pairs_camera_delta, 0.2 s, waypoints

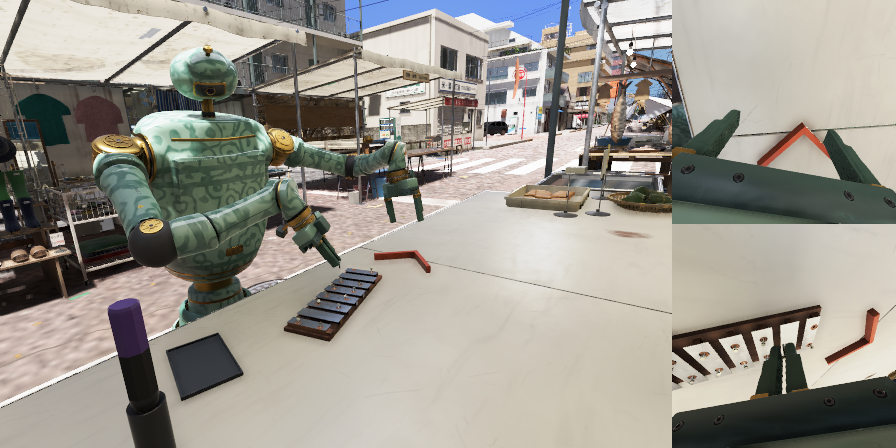R -3 92 870, 60 77 24, 22 -44 87, 6. L 222 -18 1099, 21 97 11, 60 -3 -80, 105. Base. Camera 374, -5 -97 -25

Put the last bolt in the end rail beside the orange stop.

R: position x=+23 y=-4 z=+31 rotation rx=-8.5 ry=-6.8 rz=-1.8 grip=-6 | L: position x=+0 y=+0 z=+0 rotation rx=-0.1 ry=+0.0 rz=+0.0
